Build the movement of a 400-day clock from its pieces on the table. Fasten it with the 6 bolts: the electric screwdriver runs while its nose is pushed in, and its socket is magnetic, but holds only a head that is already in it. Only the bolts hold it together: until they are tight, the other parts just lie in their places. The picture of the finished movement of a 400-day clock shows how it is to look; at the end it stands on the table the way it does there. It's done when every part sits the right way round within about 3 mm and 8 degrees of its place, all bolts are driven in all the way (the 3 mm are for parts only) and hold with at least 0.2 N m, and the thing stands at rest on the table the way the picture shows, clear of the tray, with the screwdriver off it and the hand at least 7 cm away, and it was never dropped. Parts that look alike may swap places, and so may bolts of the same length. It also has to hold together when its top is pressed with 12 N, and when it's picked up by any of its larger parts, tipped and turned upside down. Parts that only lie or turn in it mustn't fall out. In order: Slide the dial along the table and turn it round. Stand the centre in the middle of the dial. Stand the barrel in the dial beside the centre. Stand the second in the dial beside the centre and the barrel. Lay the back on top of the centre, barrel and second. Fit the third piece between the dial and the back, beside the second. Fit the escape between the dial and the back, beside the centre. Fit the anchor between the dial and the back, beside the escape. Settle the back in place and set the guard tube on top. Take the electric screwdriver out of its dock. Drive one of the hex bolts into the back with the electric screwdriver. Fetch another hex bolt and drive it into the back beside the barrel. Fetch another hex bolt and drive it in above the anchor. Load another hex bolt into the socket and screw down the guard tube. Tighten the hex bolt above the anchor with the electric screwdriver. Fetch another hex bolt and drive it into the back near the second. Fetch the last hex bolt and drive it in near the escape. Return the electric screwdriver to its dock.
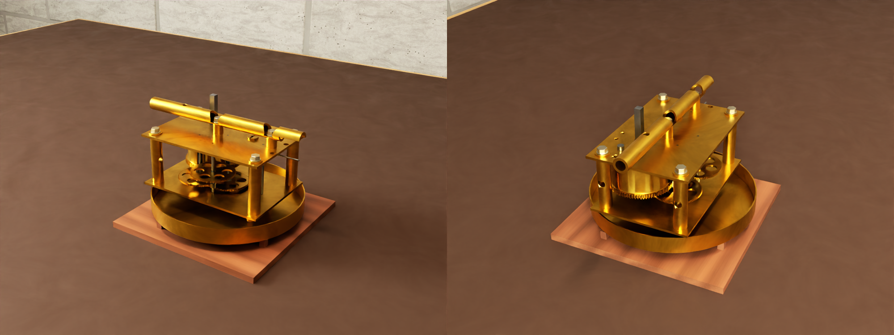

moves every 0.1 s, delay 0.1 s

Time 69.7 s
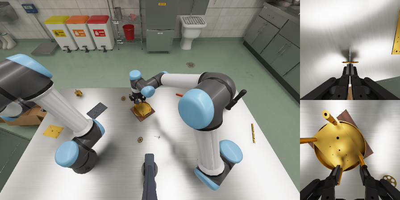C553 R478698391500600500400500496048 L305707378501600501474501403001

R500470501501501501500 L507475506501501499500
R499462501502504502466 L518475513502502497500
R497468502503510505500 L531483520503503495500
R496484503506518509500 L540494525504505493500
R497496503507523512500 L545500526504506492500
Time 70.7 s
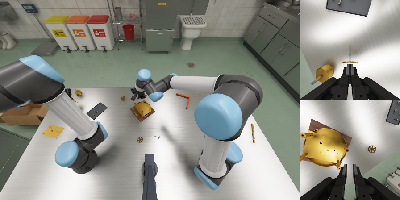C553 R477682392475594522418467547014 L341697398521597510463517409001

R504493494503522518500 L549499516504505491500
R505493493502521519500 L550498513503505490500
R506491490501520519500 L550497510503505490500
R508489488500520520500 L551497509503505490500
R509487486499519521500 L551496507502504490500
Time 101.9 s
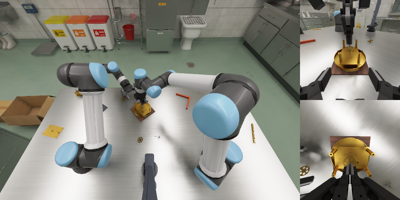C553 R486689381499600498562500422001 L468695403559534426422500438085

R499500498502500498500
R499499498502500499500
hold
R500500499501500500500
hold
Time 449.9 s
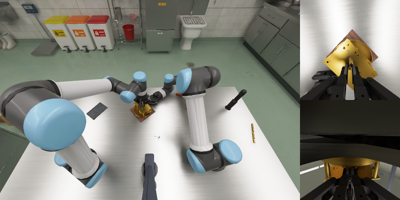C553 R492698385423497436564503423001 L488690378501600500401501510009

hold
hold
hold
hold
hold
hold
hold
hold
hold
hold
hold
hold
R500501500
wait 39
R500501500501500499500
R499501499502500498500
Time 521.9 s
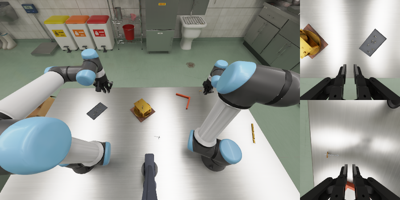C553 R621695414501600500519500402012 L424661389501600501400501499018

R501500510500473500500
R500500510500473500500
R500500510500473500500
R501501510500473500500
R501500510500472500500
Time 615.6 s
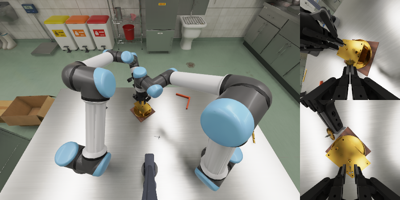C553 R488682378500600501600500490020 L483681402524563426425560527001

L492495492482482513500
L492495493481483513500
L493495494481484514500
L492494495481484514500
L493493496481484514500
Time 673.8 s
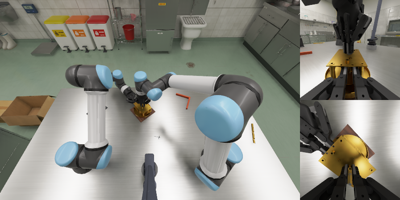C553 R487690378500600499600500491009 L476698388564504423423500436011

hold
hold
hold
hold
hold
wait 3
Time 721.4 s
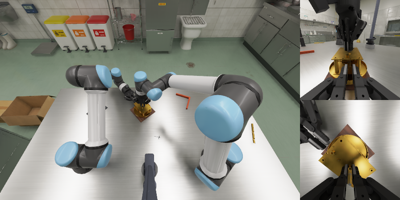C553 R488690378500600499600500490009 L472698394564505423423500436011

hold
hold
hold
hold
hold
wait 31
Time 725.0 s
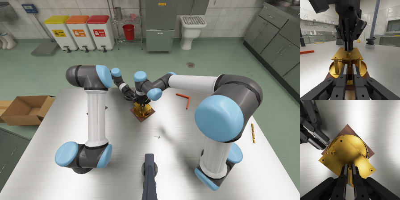C553 R488690378500600499600500490009 L472698394564505423423500436011

hold
hold
hold
hold
hold
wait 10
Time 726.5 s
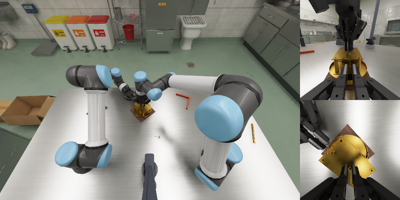C553 R488690378500600499600500490009 L472698394564505423423500436011

hold
hold
hold
hold
hold
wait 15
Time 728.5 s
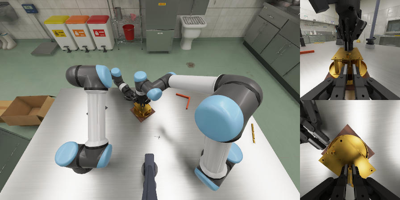C553 R488690378500600499600500490009 L472698394564505423423500436011

hold
hold
L497498502
L491494508
L482487509500500499503
L470479501500500499503
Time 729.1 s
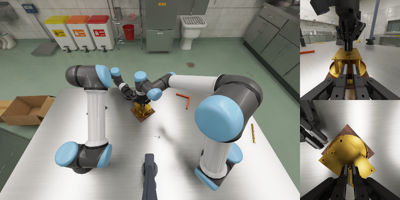C553 R488690378500600499600500490009 L470697396564505423423500436011

L462473493500500500496
L460471489
L462471485500501501500
L465471478500502502500
L470473471500504504500
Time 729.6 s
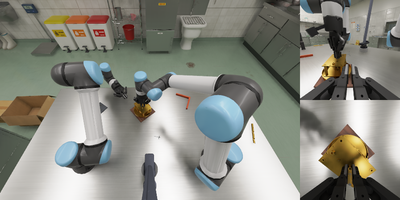C553 R488690378500600499600500490009 L451683393564505423423500436006

L476477464500506505500
R501500500 L481482458500507507500
L485486453500508508500
L488490450500509509500
R500500500 L489494449501509509500
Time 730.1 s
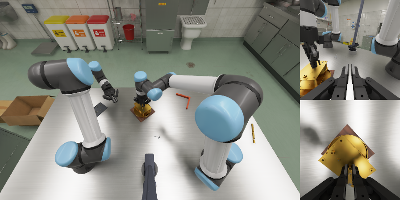C553 R488690378500600499600500490009 L438672373556511418418492443006

L489496449501509510500
L490498449502508510500
L492500450502508512500
L494503449503510515500
L496508453505512518500
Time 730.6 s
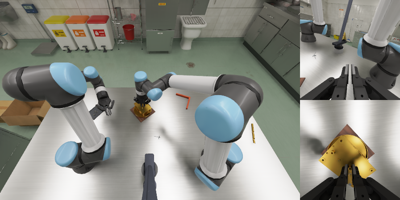C553 R488690378500600499600500490009 L433670345541521411414477455006

L500513460507513522500
L504515470509513525500
L507516478511512526500
L509515485514510524500
L510514488516509523500
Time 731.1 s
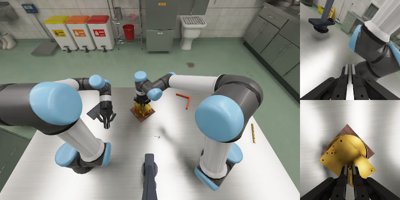C553 R488690378500600499600500490009 L433677326509542410421448468006

L510512490518508522500
L510511492520506520500
L511510492522505519500
L511509493523504517500
L512507494525502514500
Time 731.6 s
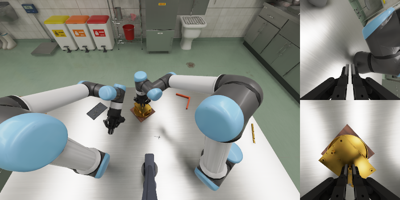C553 R488690378500600499600500490009 L439683320475566430441432457006

L514506493527501511500
L516504493528500509500
L518502493529498506500
L520499493528497502500
L522496492528496499500
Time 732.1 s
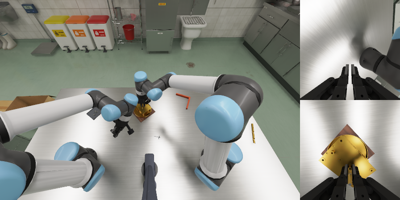C553 R488690378500600499600500490009 L447686317458585468454450427006

L525494492528495495500
L531492492528494492500
L538492495525494490500
L546492499520494489500
L550494503515495490500
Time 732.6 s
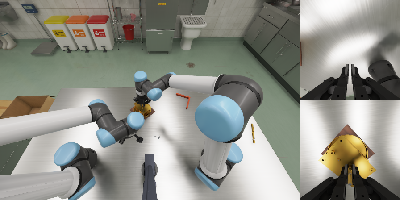C553 R488690378500600499600500490009 L463682313467594511460497408006

L552499507511496492500
L552503508509497493500
L551506506508497493500
L551508503507497492500
L550510500506497492500
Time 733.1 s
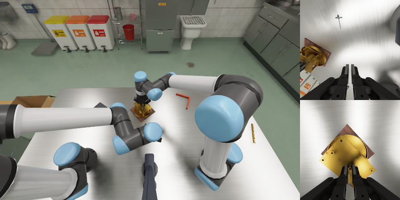C553 R488690378500600499600499490009 L491682315478593530469522407006

L548511498506497492500
L546514495505497492500
L538518496504498493500
L522522502503499495500
L509522506
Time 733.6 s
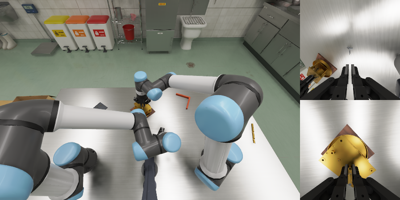C553 R488690378500600499600499490009 L515688313488592538479535409006

L502518508
L499513507
hold
hold
L500501500
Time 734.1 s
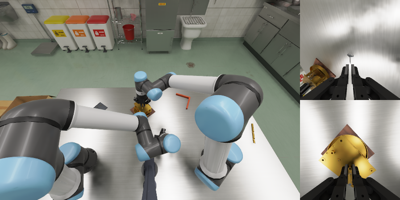C553 R488690378500600499600500490009 L517696316490591539480537409006

L500501500
hold
hold
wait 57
L499503502
L496510505501500499500
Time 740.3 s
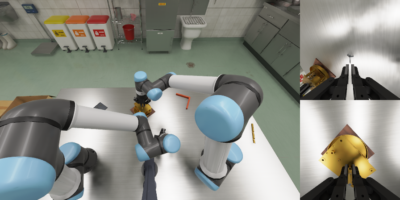C553 R488690378500600499600500490009 L517696316490591539480537409006

L494517507
L492519509501499500500
L493518509501499500500
L495517507
L497515506
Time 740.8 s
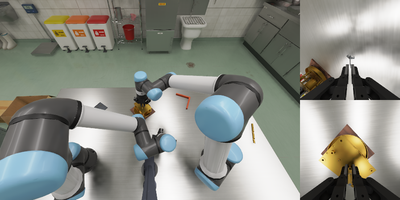C553 R488690378500600499600500490009 L514704320490591540481538410006

L498511505
L498508504
L499506503
L500504502
hold
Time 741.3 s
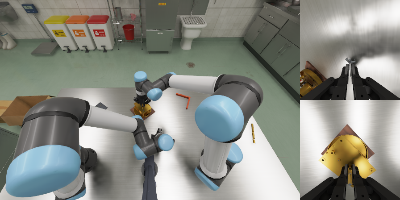C553 R488690378500600499600500490009 L513710322491591541481538410006

hold
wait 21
L500501501
L500501501499499500500
hold
hold
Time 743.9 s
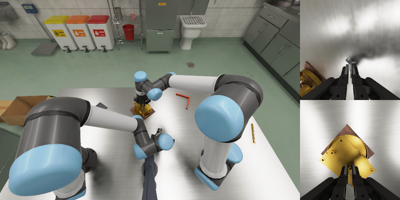C553 R488690378500600499600500490009 L513711323490591540481538409006

hold
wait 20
L500500499501500499500
L500499498
hold
hold
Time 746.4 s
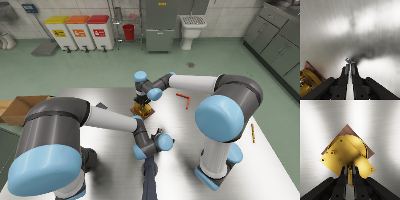C553 R488690378500600499600500490009 L513710322491591541482539410006

L501500500
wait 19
L500500500500500500494
hold
hold
hold
hold
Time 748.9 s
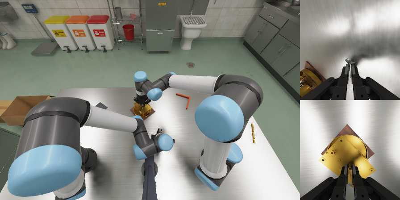C553 R488690378500600499600500490009 L514710322491591541482539410002

hold
hold
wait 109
L500492500
L500481500
L492471501499500501500
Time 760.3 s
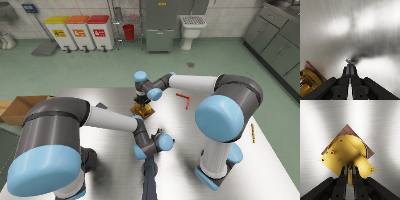C553 R488690378500600499600500490009 L513709322491591541482539410001

L479468502497501503500
L465472502495501505500
L455481501494501507500
L450487499493501508500
L448489496493502508500
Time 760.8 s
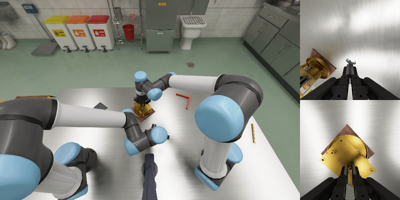C553 R488690378500600499600500490009 L500695323487593535478532408001

L448491493493502507500
L447494491492501507500
L448499490490501507500
L448503489488502508500
L451506492482502509500
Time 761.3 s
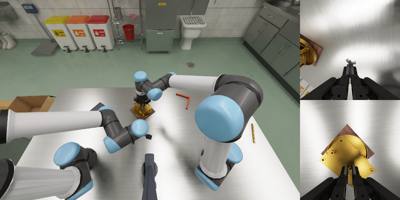C553 R488690378500600499600500490009 L472691319478595522472516405001

L455508497476502510500
L462508502472502509500
L471505505470501506500
L478501507470500501500
L482498507471499497500
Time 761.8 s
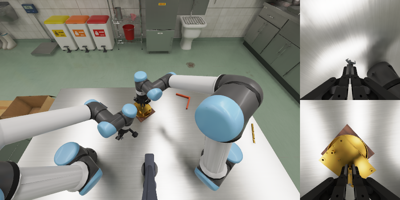C553 R488690378500600499600500490009 L450695318466592482468471410001

L484495507471498494500
L487493508472497491500
L489490509473495487500
L490488509475493485500
L490486511478492483500
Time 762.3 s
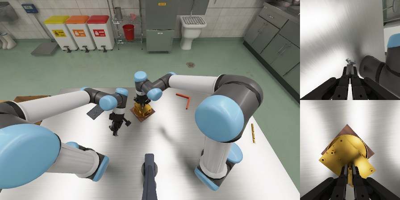C553 R488690378500600499600500490009 L442692322480575437464435433001

L491485513479491481500
L492483516481489479500
L493481520484488478500
L494480528487487477500
L496479537489486477500
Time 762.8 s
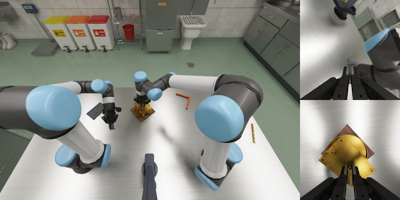C553 R488690378500600499600500490009 L438683330518549415449431449001

L499483545491487479500
L503491548494489484500
L507497550496491488500
L510500552497492490500
L511503551497492491500
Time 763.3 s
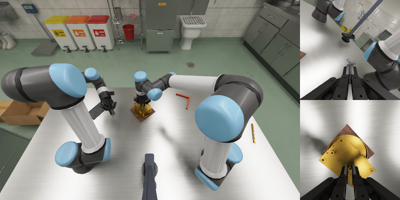C553 R488690378500600499600500490009 L438675354549527417439443445001

L512505550498492492500
L512506551498492493500
L511508552498492493500
L513512550498492493500
L517517547499493494500
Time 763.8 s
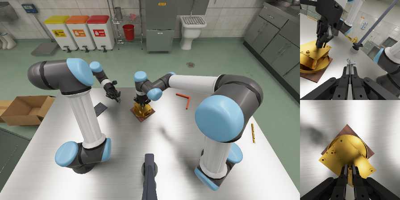C553 R488690378500600499600500490009 L444677381562517424439450439001

L524523541499494495500
L529529533499495497500
L534531524499497498500
L535531519
L532526510
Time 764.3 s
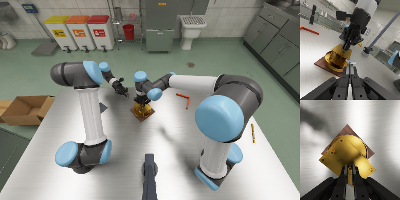C553 R488690378500600499600500490008 L457690401569511429440453435001

L528520500
L520513494
L514508490
L508504492
hold
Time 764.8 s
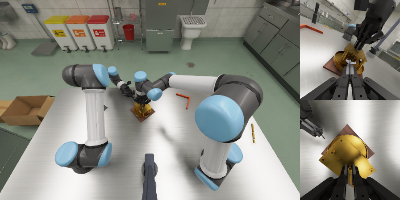C553 R488690378500600499600500490008 L470699401570511429441453434001

hold
hold
hold
hold
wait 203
R499500500500499500500
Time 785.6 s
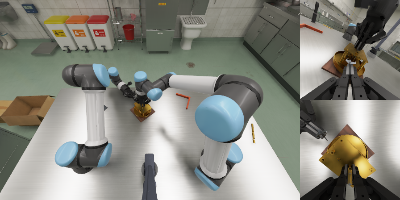C553 R488690378500600499600500490009 L470699400570511429441453434001

R499501500500498500500
hold
hold
hold
hold
